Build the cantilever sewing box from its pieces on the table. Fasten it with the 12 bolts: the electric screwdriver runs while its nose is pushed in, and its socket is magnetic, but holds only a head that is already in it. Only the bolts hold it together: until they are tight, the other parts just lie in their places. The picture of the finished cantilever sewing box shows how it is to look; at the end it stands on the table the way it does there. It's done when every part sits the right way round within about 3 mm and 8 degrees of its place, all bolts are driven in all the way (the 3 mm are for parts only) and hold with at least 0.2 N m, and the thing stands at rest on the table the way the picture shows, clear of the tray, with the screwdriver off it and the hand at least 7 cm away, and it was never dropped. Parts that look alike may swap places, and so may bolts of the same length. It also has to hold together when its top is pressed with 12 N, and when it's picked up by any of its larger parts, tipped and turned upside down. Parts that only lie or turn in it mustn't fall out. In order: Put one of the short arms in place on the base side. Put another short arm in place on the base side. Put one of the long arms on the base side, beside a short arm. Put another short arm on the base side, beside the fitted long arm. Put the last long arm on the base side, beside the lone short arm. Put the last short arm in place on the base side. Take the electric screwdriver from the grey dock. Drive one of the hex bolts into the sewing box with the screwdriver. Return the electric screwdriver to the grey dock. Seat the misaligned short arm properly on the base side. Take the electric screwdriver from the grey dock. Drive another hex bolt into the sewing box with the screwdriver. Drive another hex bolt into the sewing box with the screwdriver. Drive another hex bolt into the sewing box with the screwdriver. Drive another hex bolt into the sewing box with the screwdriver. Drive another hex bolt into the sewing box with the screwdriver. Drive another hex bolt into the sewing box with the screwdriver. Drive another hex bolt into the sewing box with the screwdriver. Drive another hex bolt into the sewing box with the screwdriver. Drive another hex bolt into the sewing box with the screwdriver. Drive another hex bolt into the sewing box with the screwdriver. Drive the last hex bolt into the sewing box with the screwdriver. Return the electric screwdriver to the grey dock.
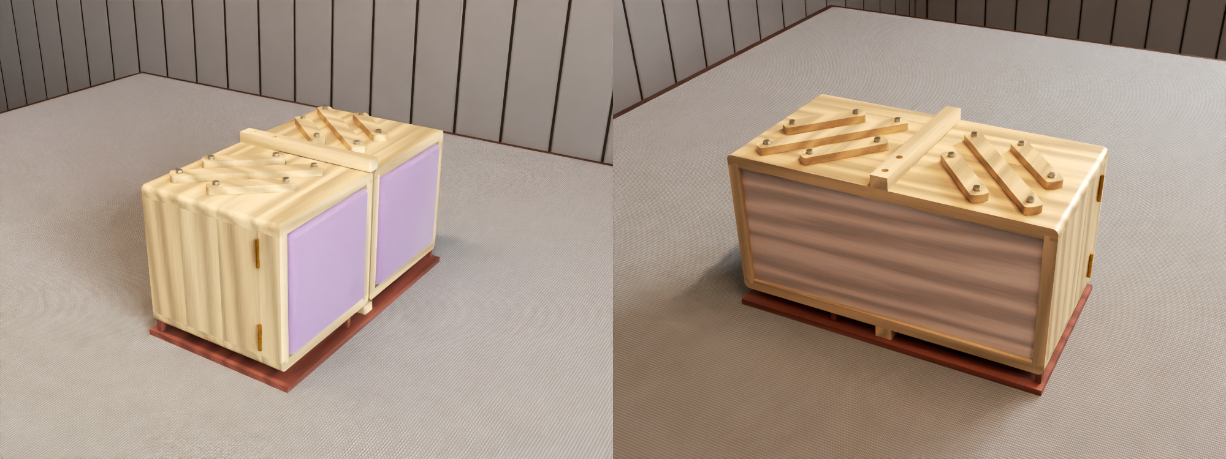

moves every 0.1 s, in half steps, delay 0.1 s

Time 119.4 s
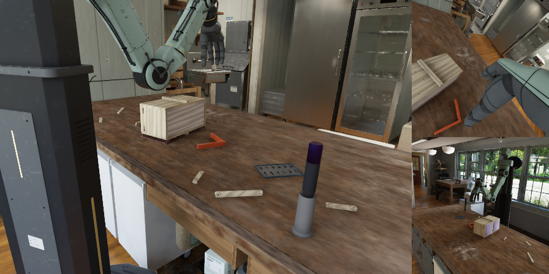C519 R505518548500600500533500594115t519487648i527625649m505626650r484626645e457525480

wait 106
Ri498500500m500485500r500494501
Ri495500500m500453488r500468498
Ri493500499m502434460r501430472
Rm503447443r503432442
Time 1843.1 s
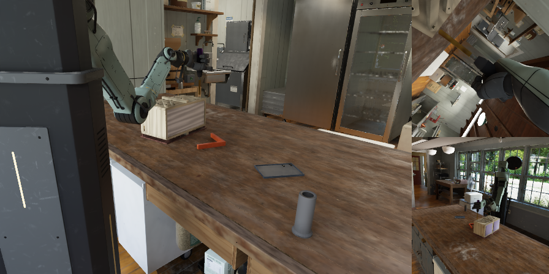C519 R513523593599502511489506599000t544576623i527550577m507548577r487545570e437556484

hold
hold
hold
Rm501503497
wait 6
Rm499503497
hold
hold
Rr501502498
hold
hold
hold
hold
Rr499501498
hold
hold
hold
hold
hold
Rm501504498
hold
R507492493500502504500
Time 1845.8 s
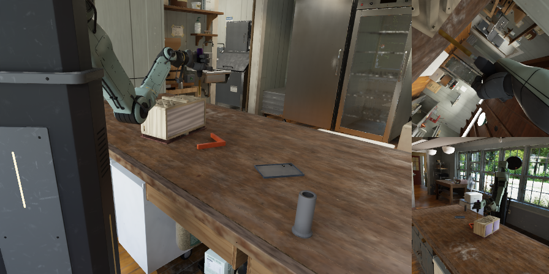C519 R513523593599502511489506599000t544576623i527550577m507548577r486545571e437556484

R524480477499508509500
R543474458499512513500
R556482441498518518500
R562490430500520523500m499503497
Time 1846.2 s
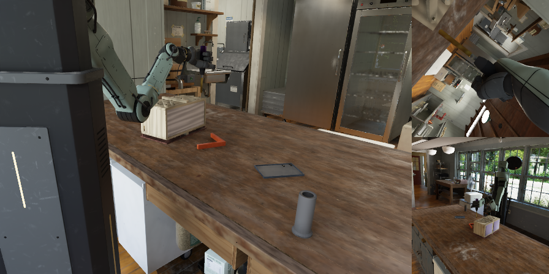C519 R518520588600508506493506600000t544576623i527550577m508549577r486545571e440555485

R563496426500522523500
R560500427501524522500
R558504426501524522500
R559506424501524522500
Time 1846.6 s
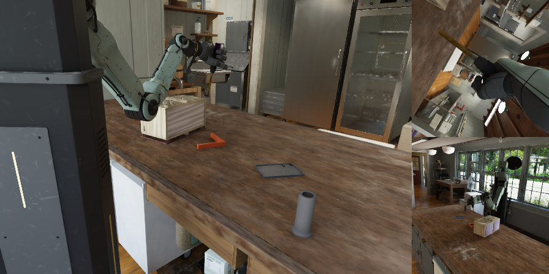C519 R531520571597523490509506599000t544576623i527550577m507548577r486545571e447553485

R558510423501524522500
R553512422501524522500
R550516423502524520500
R546520423502524520500
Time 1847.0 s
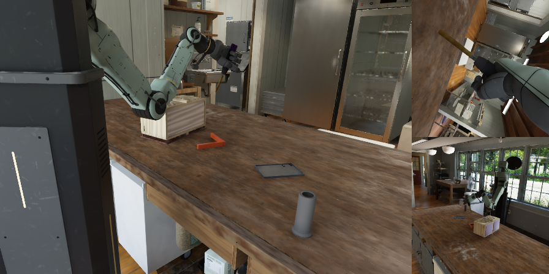C519 R544523553589538474525508597000t544576623i527550577m507548577r486545571e454551483

R545520420503524521500
R545520417504526519500
R545522417503526518500r501501499
R544526419503526518500
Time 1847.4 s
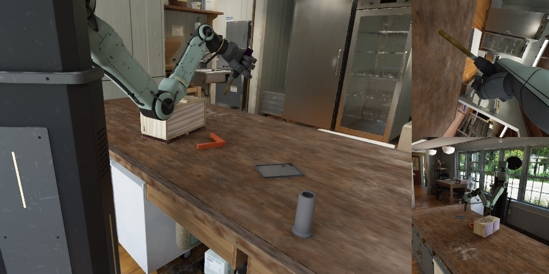C519 R554529535576550460541511591000t544576623i527550577m507548577r486545571e462550479

R541528419504526519500
R538530420504526519500m501503497
R535530418504526517500
R531532416504526517500r499502498
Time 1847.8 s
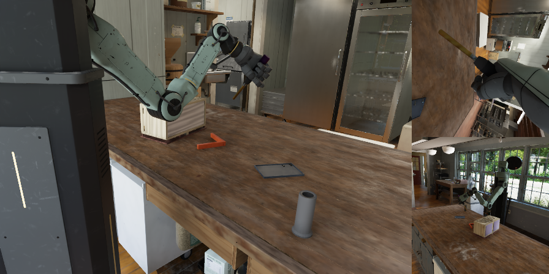C519 R563536516560561448556515581000t544576623i527550577m507548577r487545571e469549474

R525534414506526518500
R521536414506528518500
R522542415507528516500
R523544418505528515500m499504497
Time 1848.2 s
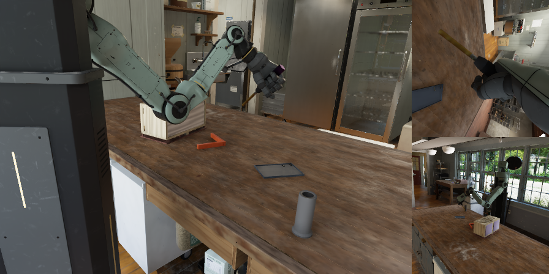C519 R568544496540569439569521569000t544576623i527550577m508548577r487545571e475550467

R520546418504528517500
R518546419507530516500
R516548421507530516500r500501499
R513548419507530516500
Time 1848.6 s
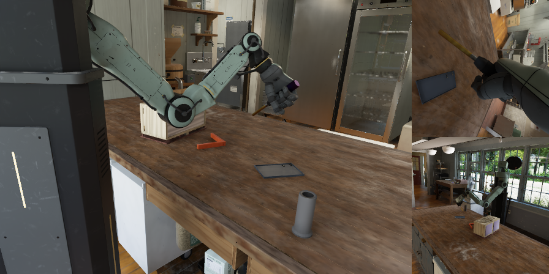C519 R572555478517575436580527553000t544576623i527550577m507548577r487545571e480550459

R510548419506530513500
R508552420506530513500
R505554423506530513500
R505554428506530513500
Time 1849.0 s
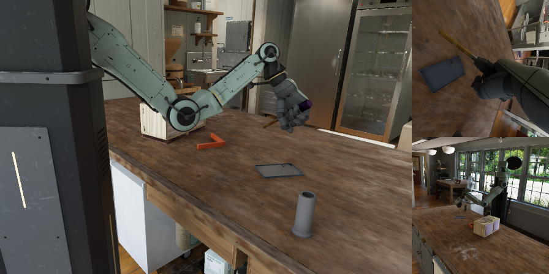C519 R573567460493578437587535534000t544576623i527550577m507548577r487545571e484550451

R506554430506530513500
R506556433506530513500r500501498
R504560434506530513500
R502562440505528510500
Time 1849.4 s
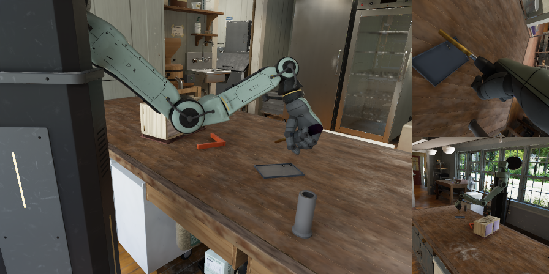C519 R573580444470578445589544515000t544576623i527550577m507548577r487545571e488549444

R503560454505522508500
R502550471504514505500m501503497
R500536488
R500522500
